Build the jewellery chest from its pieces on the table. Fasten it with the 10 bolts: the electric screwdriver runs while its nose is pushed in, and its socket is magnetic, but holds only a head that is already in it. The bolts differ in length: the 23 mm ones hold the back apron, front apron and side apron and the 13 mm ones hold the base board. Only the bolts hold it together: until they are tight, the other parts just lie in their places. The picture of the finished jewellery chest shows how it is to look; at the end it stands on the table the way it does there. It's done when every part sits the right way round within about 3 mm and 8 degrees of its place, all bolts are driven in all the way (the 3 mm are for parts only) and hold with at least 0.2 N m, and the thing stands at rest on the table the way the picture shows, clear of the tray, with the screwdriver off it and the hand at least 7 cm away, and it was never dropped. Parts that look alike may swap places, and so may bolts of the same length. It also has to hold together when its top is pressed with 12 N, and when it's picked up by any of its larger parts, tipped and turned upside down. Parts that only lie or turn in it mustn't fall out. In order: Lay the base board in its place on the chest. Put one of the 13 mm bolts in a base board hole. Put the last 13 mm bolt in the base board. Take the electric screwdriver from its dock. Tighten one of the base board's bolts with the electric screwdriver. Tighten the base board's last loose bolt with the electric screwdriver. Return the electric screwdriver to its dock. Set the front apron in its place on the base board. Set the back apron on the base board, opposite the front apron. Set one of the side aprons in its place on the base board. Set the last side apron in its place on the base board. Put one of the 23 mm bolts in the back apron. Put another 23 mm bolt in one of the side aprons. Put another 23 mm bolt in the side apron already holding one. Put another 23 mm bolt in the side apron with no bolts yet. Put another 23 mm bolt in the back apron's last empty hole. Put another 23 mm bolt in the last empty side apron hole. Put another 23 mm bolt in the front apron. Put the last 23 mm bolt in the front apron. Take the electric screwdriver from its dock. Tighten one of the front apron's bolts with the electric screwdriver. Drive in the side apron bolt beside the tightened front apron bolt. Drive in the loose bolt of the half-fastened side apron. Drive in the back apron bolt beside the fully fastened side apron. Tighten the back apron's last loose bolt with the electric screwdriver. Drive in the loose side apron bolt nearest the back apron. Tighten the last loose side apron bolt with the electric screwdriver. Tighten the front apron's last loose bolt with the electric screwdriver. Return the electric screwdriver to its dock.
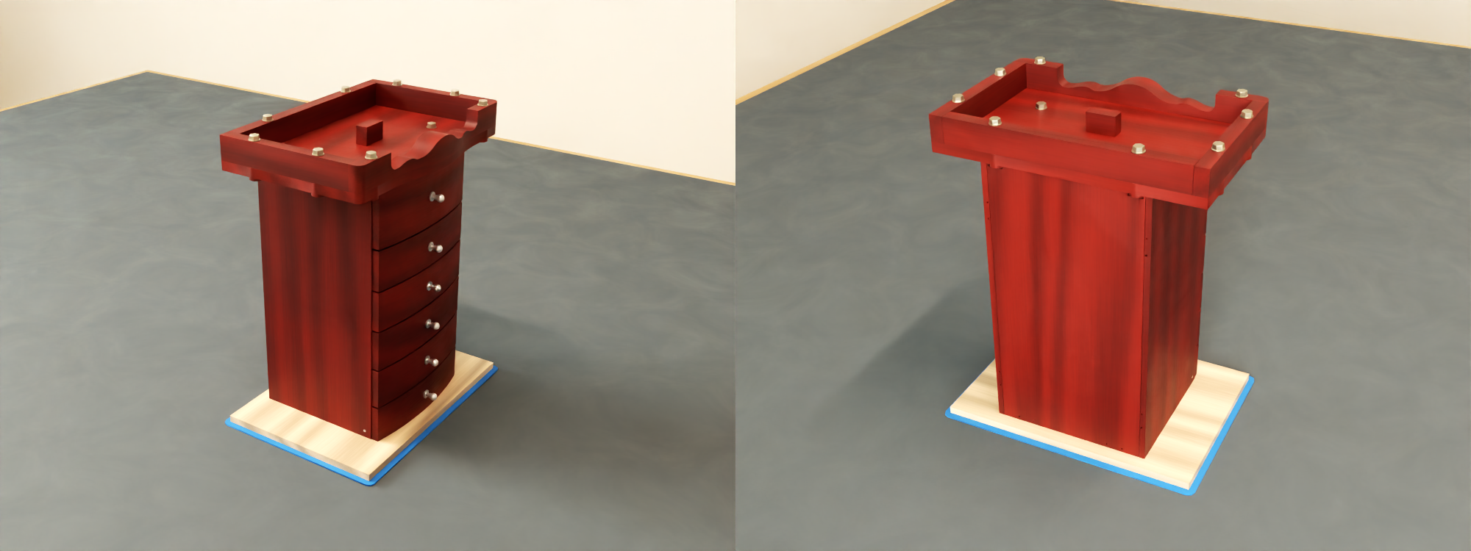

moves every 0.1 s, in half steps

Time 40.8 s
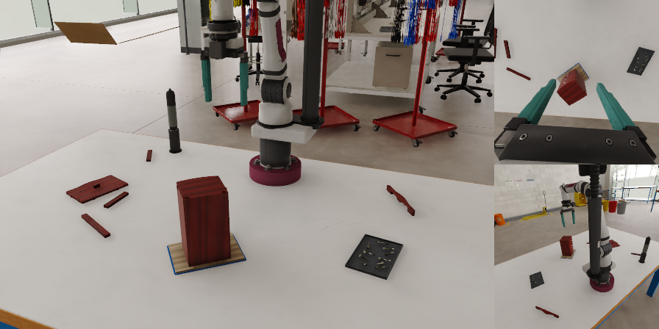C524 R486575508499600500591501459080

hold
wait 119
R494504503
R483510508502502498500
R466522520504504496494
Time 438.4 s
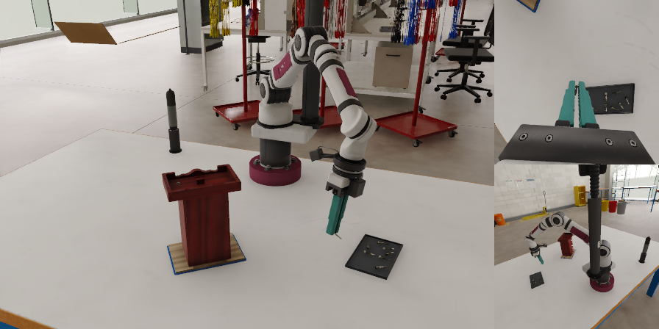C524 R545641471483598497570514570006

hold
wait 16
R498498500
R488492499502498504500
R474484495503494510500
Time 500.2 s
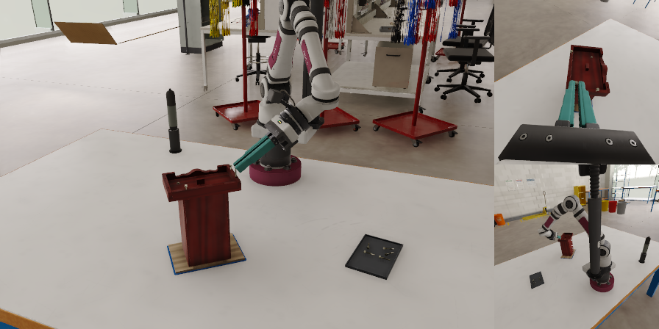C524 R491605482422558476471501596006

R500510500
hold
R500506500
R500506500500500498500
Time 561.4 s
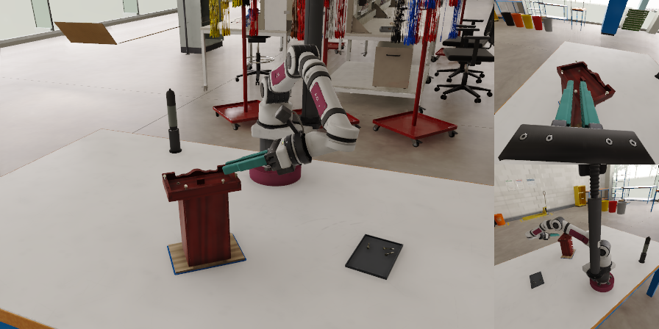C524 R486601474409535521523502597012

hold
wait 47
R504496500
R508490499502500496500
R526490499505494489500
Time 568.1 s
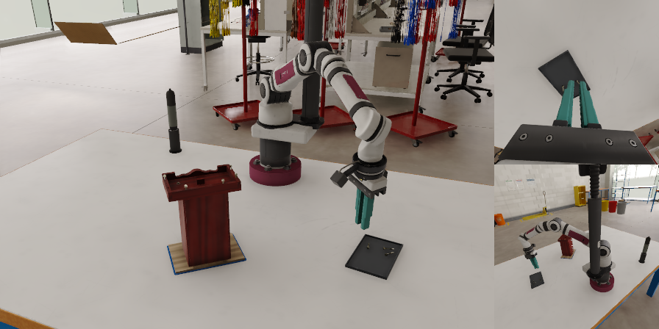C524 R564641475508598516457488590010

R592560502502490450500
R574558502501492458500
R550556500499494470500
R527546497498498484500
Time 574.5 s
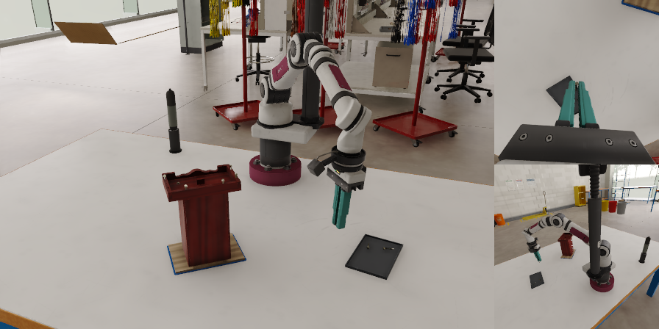C524 R544633468493600503463495593006

R429454486491508529500
R449468490494506521500
R471484493
R488494497
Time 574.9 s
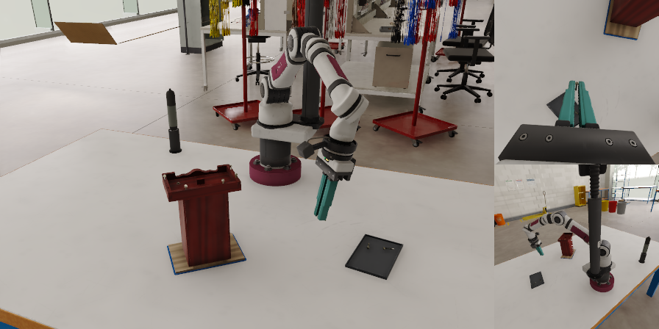C524 R535627466481598499467494594006

R498498500500500502500
hold
hold
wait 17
R490496497498500504500
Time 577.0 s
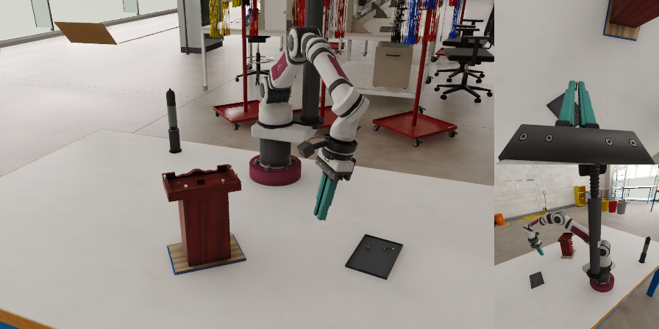C524 R535627466481598499467494594006

R476488495497502508500
R453472493494506517500
R427458490491508527500
R409448488488510535500
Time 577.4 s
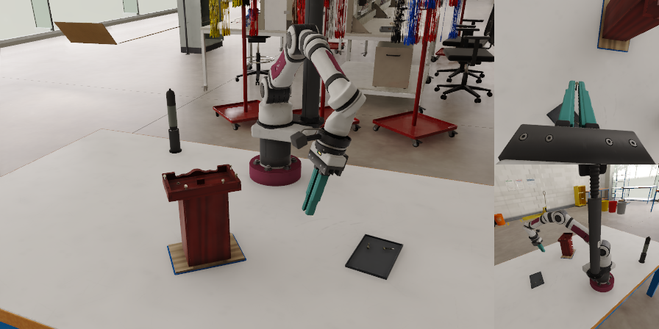C524 R526622464470595496471495595006

R399444487486512537500
R395444488486512539500
R392442492485512541500
R392446496487512541500
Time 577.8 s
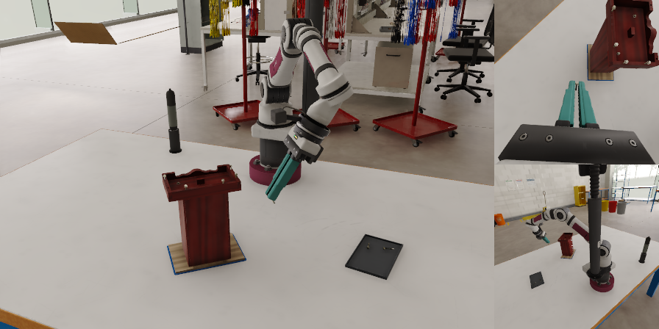C524 R506611462447584490479499598006

R390448498487514541500
R391454502487514541500
R392460508490514539500
R396470515492514535500
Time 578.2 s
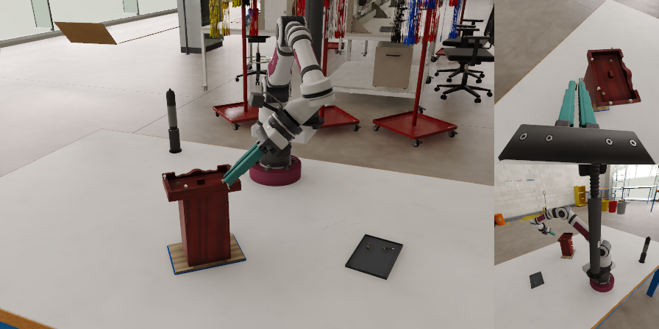C524 R484602462426567490489503599006

R397480521494516532500
R405488526499516526500
R412496528502516522500
R426502528502516518500
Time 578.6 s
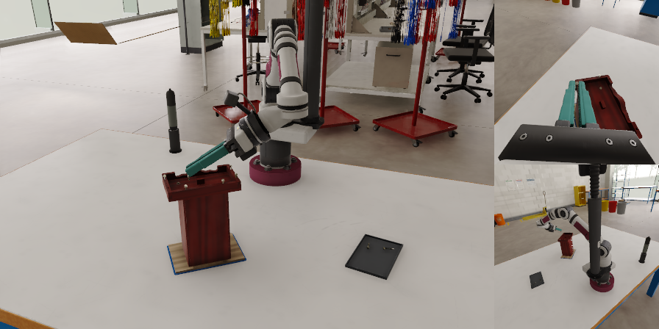C524 R464599466415552497499503600006

R439508525502514514500
R458516517503510510500
R477522509
R489522505
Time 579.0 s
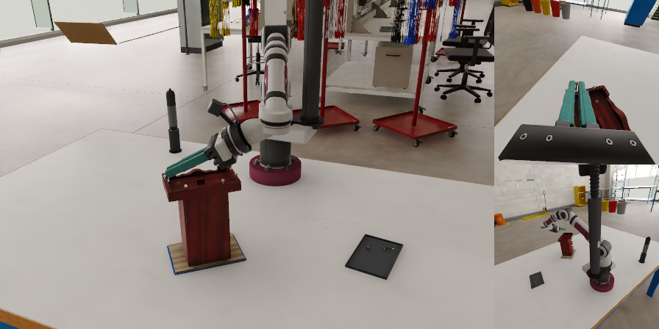C524 R455602470411545504506502600006

R496518502
hold
hold
hold
hold
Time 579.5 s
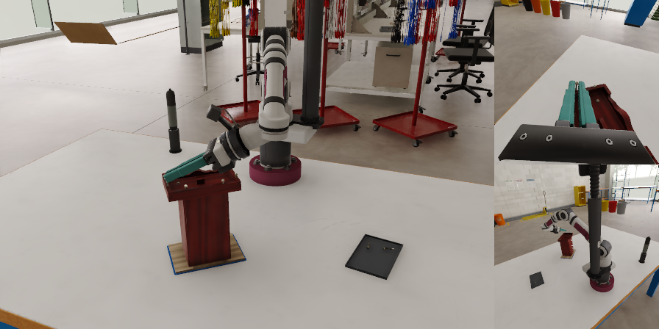C524 R454604470411545504506502600006

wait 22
R500502502
hold
R500506502
R500510500
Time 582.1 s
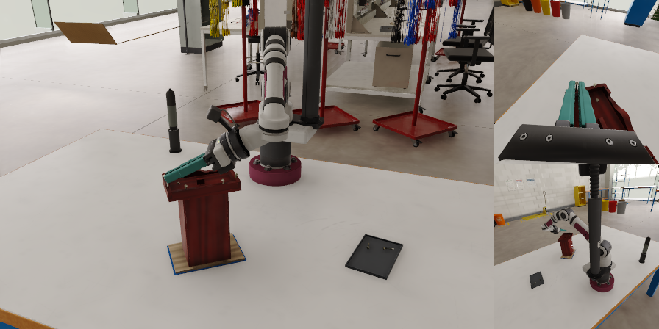C524 R454605471411545504506502600006

R500510500
R500506500
hold
hold
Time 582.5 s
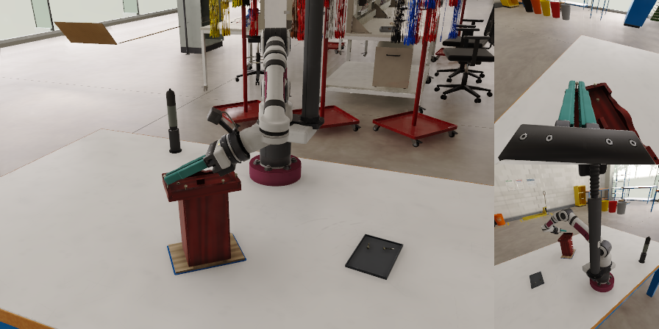C524 R454605471411545504506502600006

hold
hold
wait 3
R500504500
R500502500
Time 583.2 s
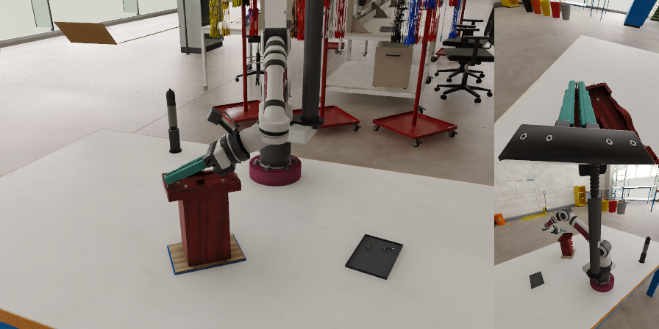C524 R454605471411545504506502600006

R500498500
R500494500
hold
R500496500
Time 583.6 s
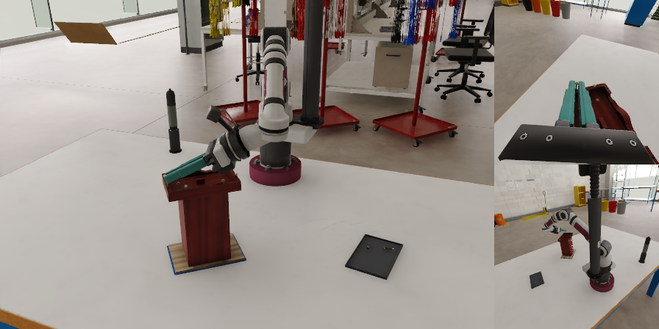C524 R454605471411546504506502600006

hold
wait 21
R500502498
R502504498
R502506498
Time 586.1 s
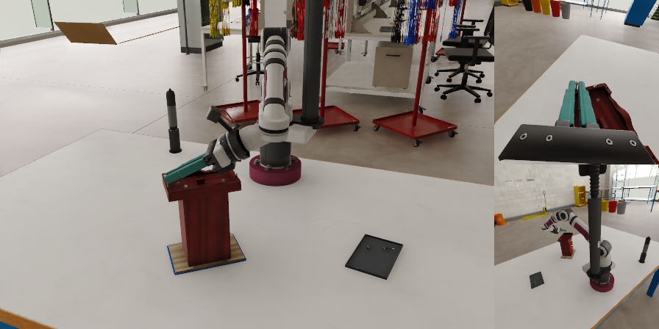C524 R455605470411545504506502600006

R502506500
R500506500
hold
hold
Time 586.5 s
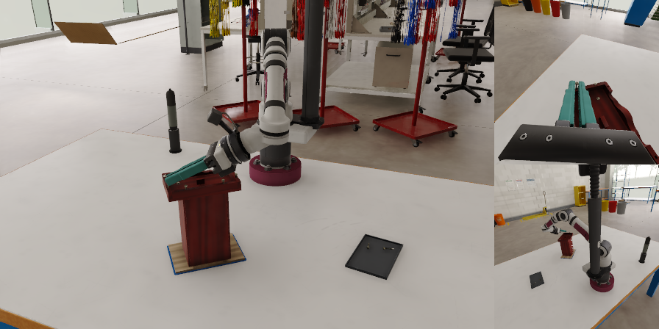C524 R455606470411545504506502600006

hold
hold
hold
hold
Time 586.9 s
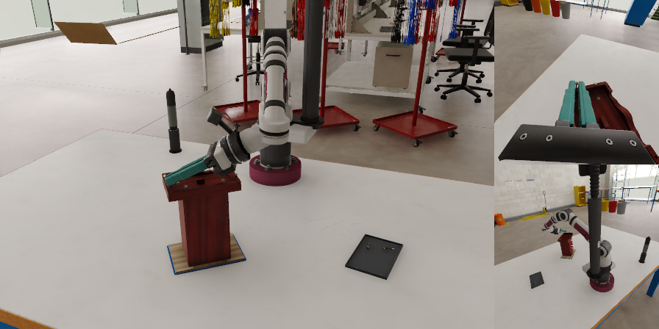C524 R455606470411545504506502600006

hold
hold
R500504500
R500508500
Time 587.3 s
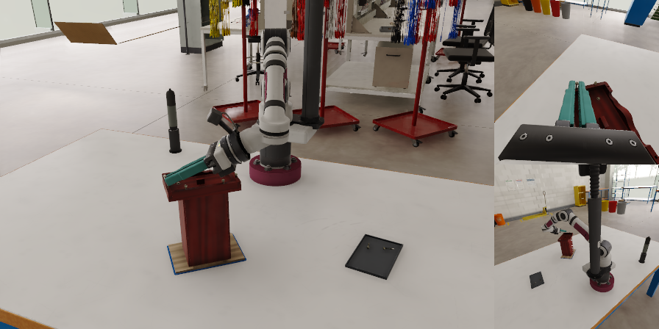C524 R455606470411545504506502600006

R500510498
R500510500500500500514
R500506500500500500506
hold
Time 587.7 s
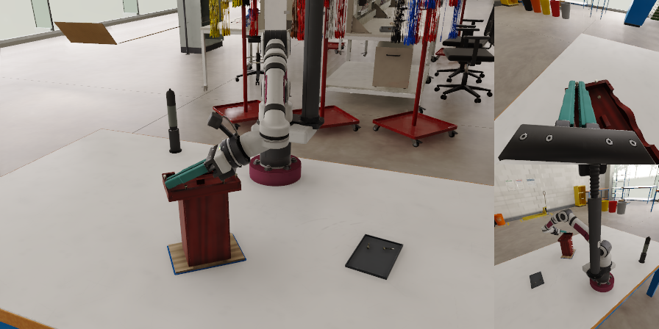C524 R455608470411545504506502600010

hold
hold
hold
hold
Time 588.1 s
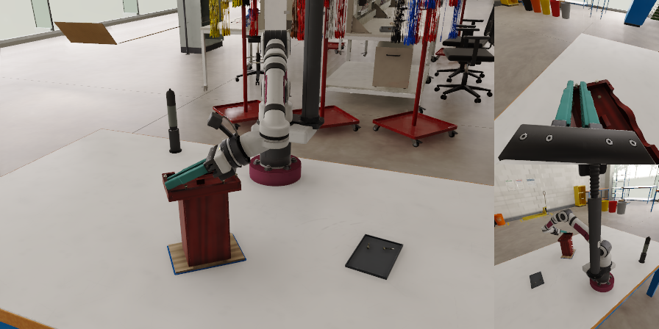C524 R455608470411545504506502600012

R502498498
R506492499
R508484499
R510478501
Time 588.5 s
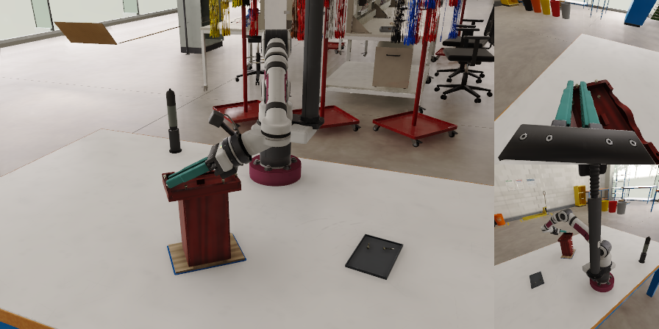C524 R456606470411545504506502600012

R508476501
R504476500
R500482500
hold
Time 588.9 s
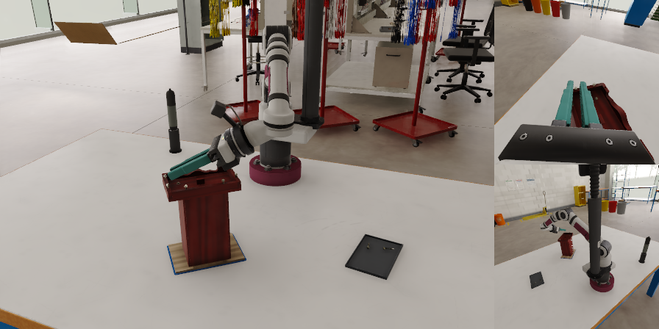C524 R457602470411546504506502600012

hold
hold
hold
hold
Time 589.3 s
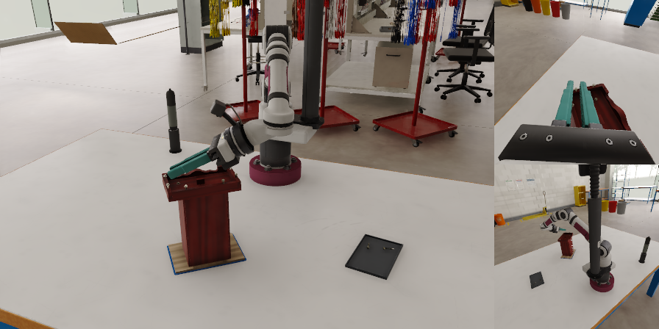C524 R457602470411545504506502600012

hold
hold
hold
hold
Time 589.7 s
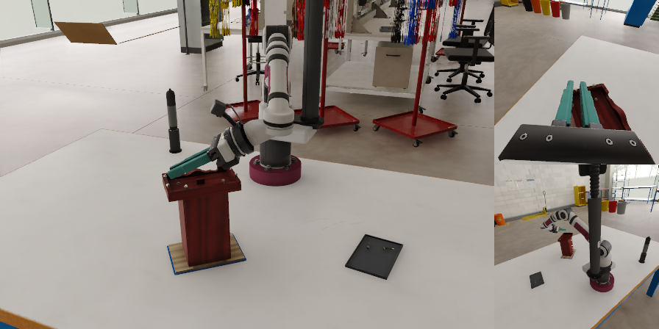C524 R457602470411545504506502600012

hold
hold
hold
hold
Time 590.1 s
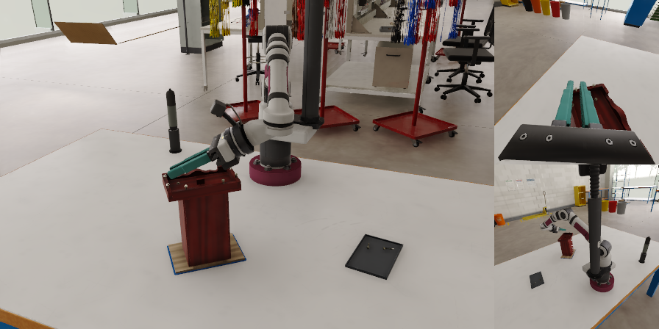C524 R457602470411545504506502600012

hold
hold
hold
hold
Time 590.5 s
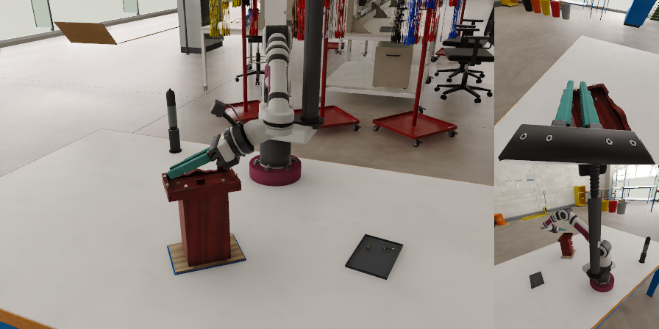C524 R457602470411545504506502600012

hold
hold
hold
hold
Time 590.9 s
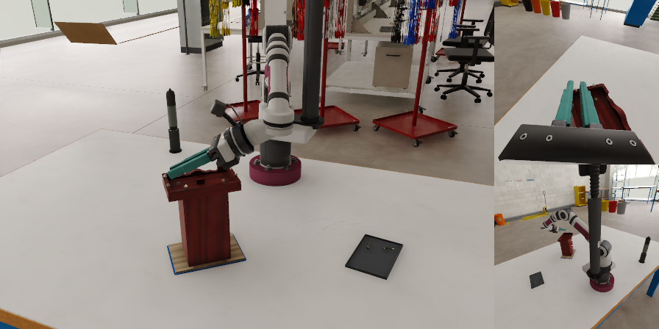C524 R457602470411545504506502600012

hold
hold
hold
hold
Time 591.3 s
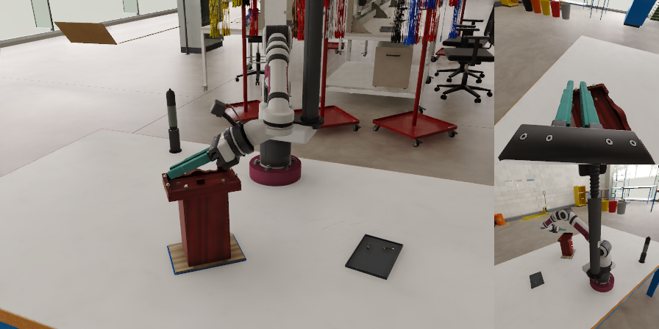C524 R457602470411545504506502600012

hold
hold
hold
hold
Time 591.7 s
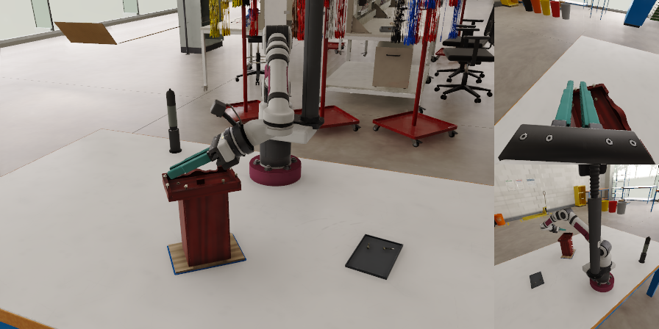C524 R457602470411545504506502600012

hold
hold
hold
hold
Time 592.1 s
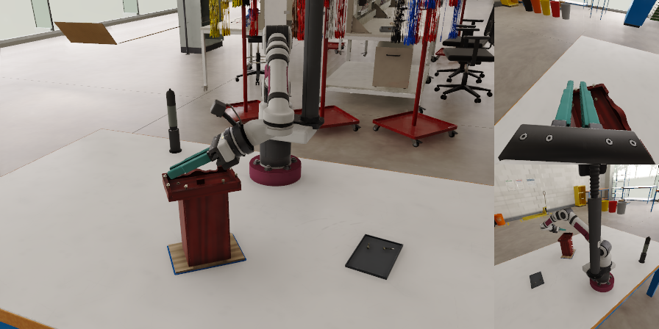C524 R457602470411545504506502600012

hold
hold
hold
hold
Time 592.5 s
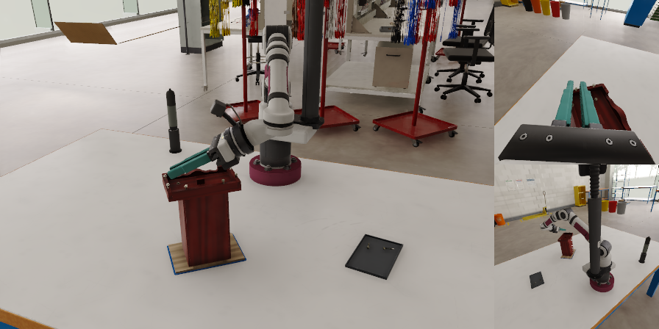C524 R457602470411545504506502600012

hold
hold
hold
hold
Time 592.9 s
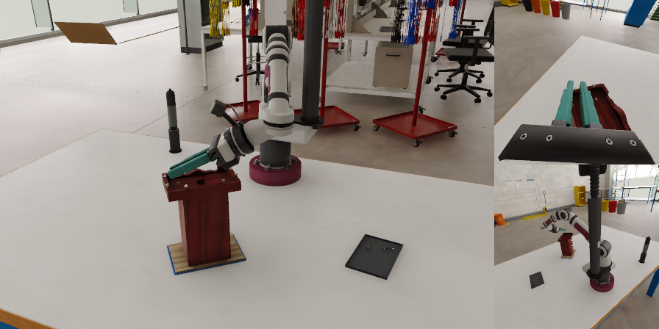C524 R457602470411545504506502600012

hold
hold
hold
hold
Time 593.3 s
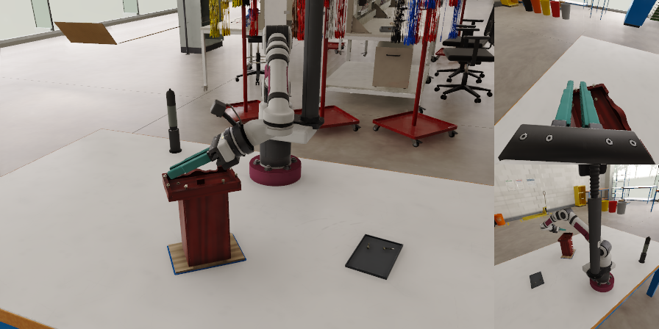C524 R457602470411545504506502600012

hold
hold
hold
hold
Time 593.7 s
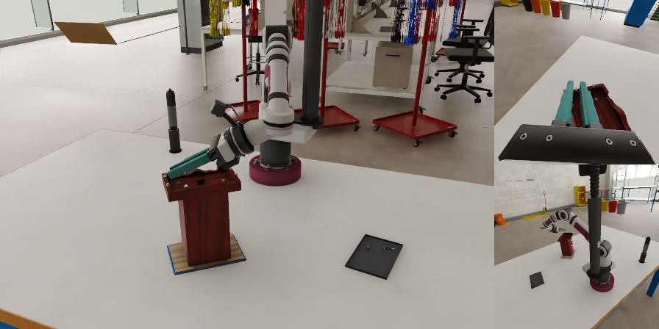C524 R457602470411545504506502600012

hold
hold
hold
hold
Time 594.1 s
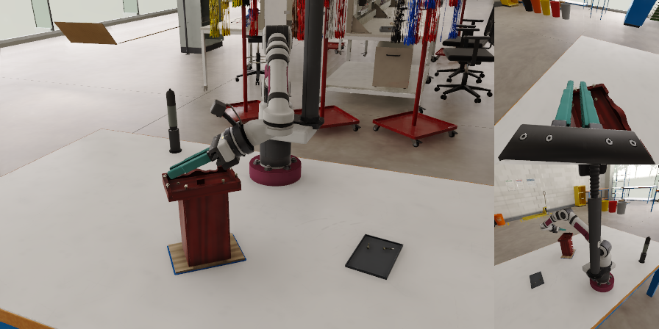C524 R457602470411545504506502600012

hold
hold
hold
hold
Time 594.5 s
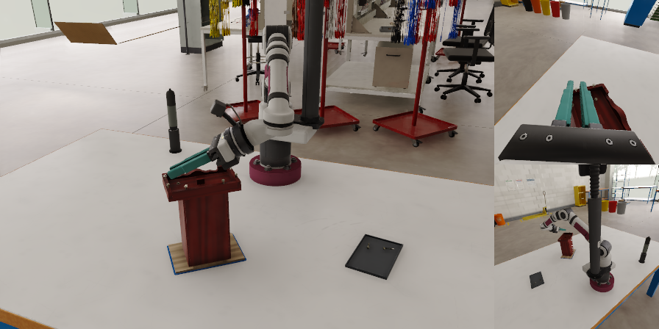C524 R457602470411545504506502600012

hold
hold
hold
hold
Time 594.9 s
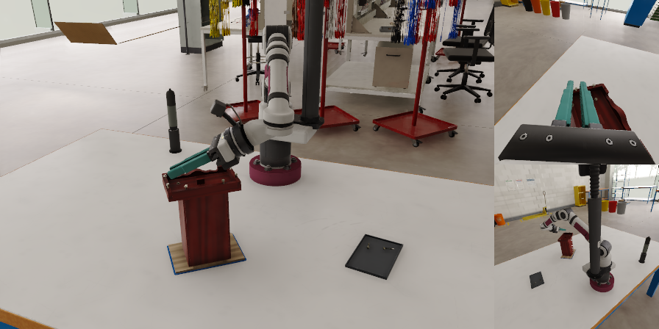C524 R457602470411545504506502600012

hold
hold
hold
hold
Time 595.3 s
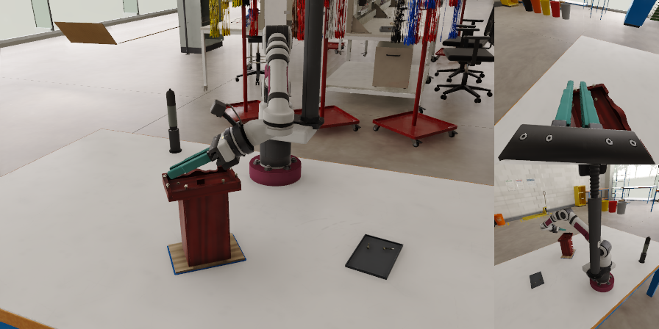C524 R457602470411545504506502600012

hold
hold
hold
hold
